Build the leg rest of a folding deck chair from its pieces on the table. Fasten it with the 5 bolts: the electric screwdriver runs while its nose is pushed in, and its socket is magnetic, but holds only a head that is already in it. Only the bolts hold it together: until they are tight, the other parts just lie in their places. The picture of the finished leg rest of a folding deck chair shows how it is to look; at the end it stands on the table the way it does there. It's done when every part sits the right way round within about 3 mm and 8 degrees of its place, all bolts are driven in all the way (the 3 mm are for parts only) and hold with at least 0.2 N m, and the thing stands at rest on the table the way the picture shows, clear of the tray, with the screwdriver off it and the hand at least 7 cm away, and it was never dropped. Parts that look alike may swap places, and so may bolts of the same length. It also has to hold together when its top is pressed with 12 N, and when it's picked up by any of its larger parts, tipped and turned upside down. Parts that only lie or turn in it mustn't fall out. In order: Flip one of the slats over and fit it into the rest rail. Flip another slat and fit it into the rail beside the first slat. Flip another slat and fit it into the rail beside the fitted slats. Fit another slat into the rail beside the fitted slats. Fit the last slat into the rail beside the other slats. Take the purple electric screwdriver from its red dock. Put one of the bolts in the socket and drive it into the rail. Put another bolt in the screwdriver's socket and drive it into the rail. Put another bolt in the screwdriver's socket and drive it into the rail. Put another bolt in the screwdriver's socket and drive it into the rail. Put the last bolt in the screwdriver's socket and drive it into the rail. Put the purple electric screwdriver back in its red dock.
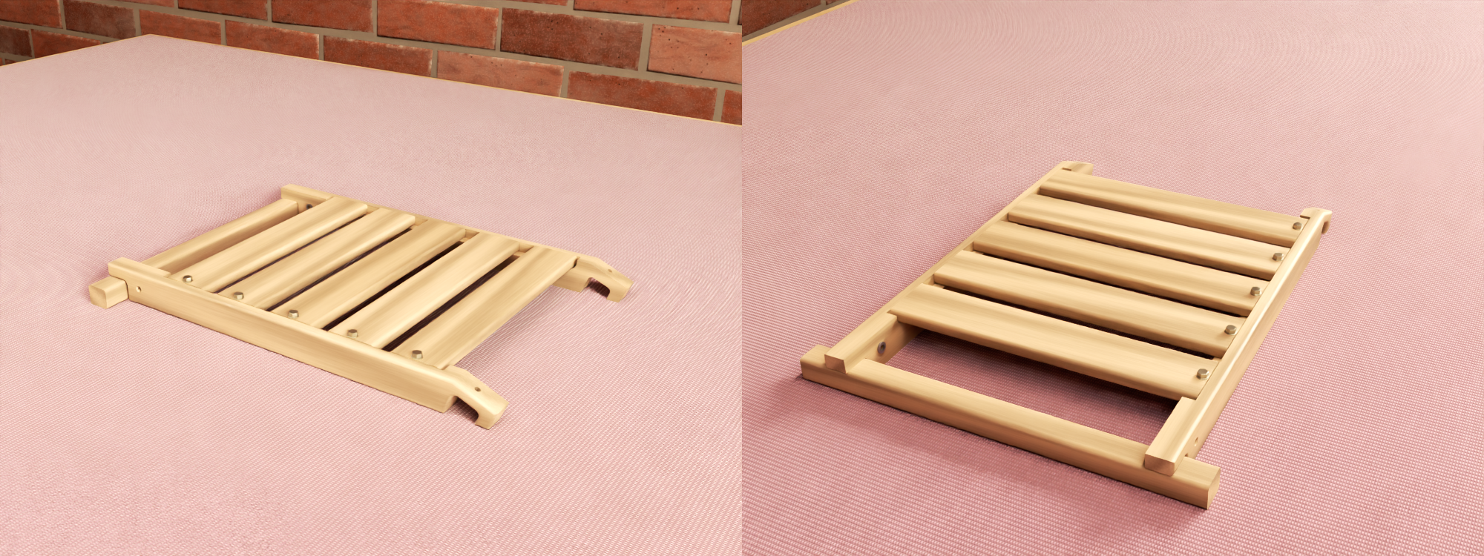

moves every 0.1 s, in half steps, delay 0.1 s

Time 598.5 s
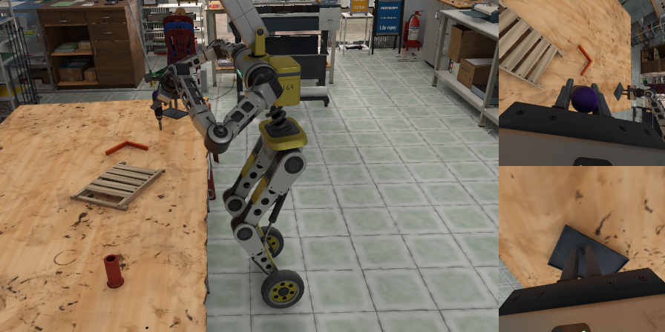C528 R396723818500600500401500487014e462641829 L405653667443569544508451587032e470658596

R502512500500492500500
R502508500
hold
hold
R500502500500500500495
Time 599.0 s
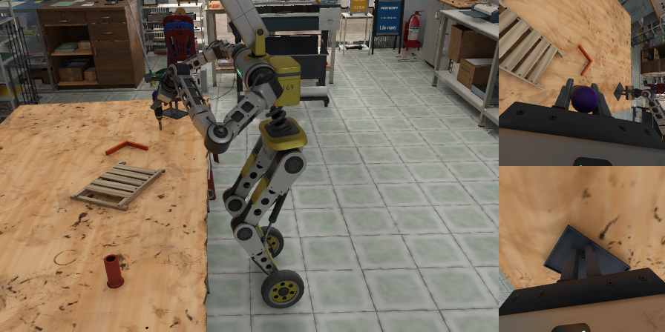C528 R396725818500600500402500482014e462642829 L405653667443569544508451587032e470658596

hold
hold
R500502498500500500497
hold
R500502500500500500497
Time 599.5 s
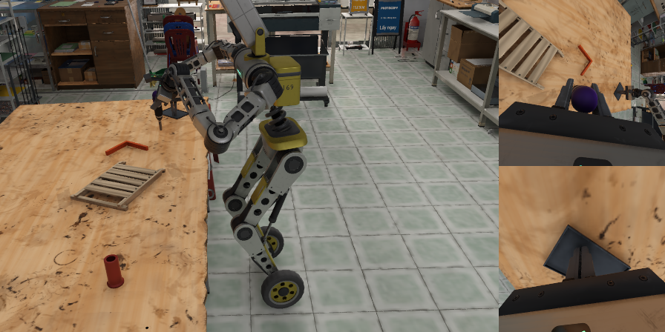C528 R396725818500600500402500482002e462642829 L405653667443569544508451587032e470658596

hold
hold
R500502500500500500504
hold
hold
hold
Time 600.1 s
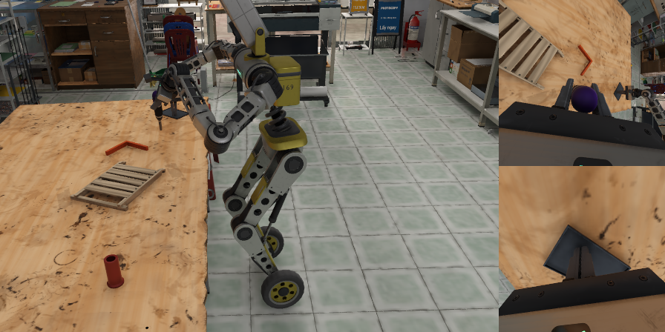C528 R396725818500600500402500481002e462642829 L405653667443569544508451587032e470658596

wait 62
R500496500
R500490498
R499478494498496500500
R500472488498492500500
R501468476496482501500
R501466464492472499500
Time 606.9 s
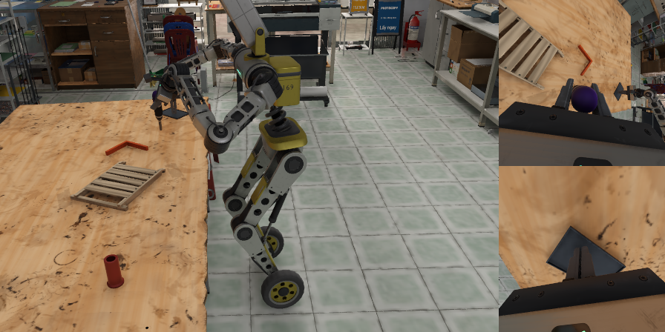C528 R396719815500600498403500474002e463640830 L405653667443569544508451587032e470658596

R503468445486458500500
R503474429484448502500
R501480419482440502500
R501482413480436505500
R504484411479434507500
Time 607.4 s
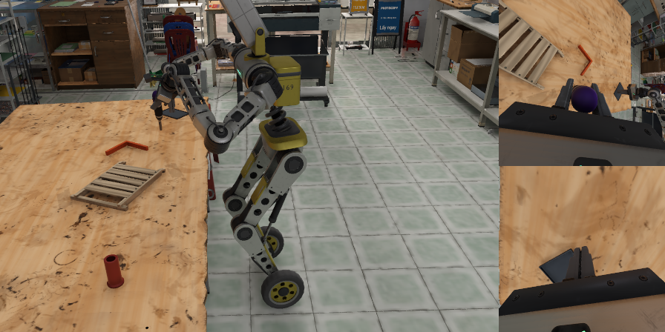C528 R397712796503599484427491432002e461641829 L405653667443569544508451587032e470658596

R506484410477434509500
R506484410477434511500
R507486412478434515500e480504488
R507486412478436517500
R506484410476436519500
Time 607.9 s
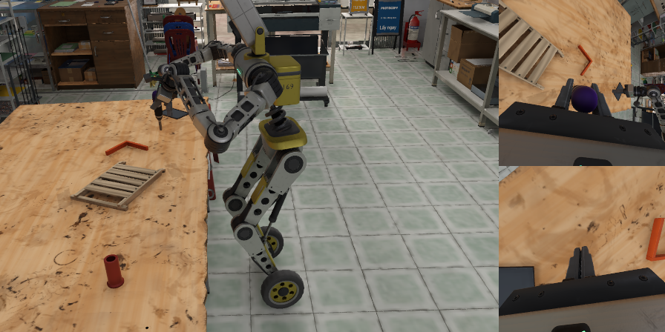C528 R398709774506595469476471407002e457642827 L405653667443569544508451587032e471657596

R506484410475438522500
R506482410475438523500
R504482411475440525500
R506482410475440527500e471512480
R506482410474442532500
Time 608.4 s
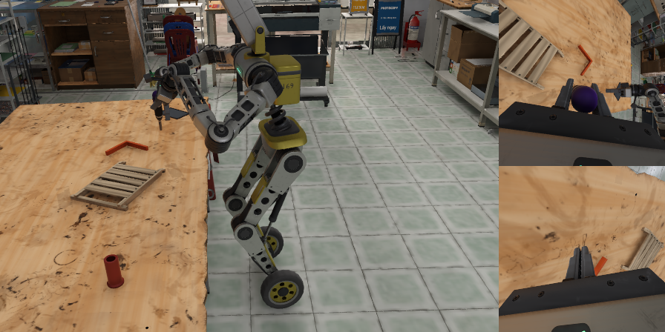C528 R400704750509587452536453420002e451647822 L405653667443569544508451587032e471657595

R506482410474444532500
R504484411472444534500
R502484411472446536500
R505484413473448538500
R507482414471450540500
